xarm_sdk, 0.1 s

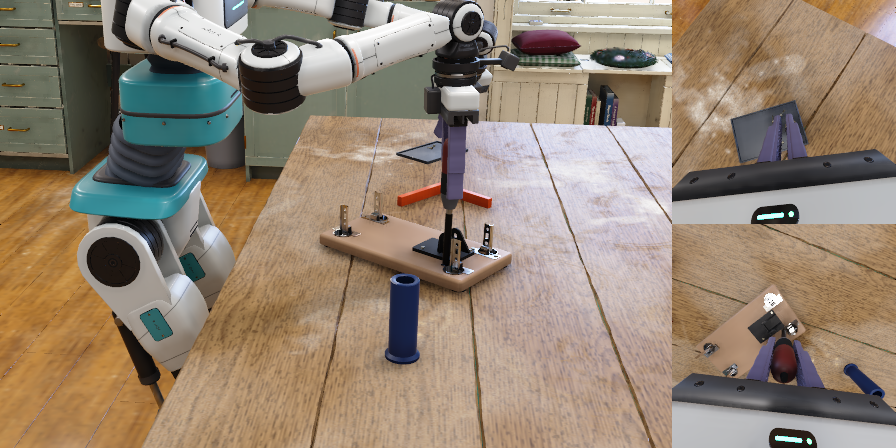R 539 -281 156, 3 0 -100, 17 -98 1, 33. L 537 446 47, -28 32 -91, 75 66 0, 9. Base. Camera 485 -1640 619, -9 93 -36, 100 10 1
right.set_servo_cartesian([538.5, -280.7, 156.0, 179.7, -1.5, 10.0])
right.set_gripper_position(218)
left.set_servo_cartesian([536.9, 446.3, 46.9, -179.9, -25.0, 131.4])
left.set_gripper_position(60)
base.move(0.0, 0.0, 0.0)

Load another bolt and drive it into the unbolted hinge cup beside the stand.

right.set_servo_cartesian([538.6, -279.8, 150.2, 179.7, -1.8, 10.0])
right.set_gripper_position(0)
left.set_servo_cartesian([537.4, 446.1, 46.6, -179.9, -25.1, 131.4])
left.set_gripper_position(63)
base.move(-0.2, 0.0, 0.0)
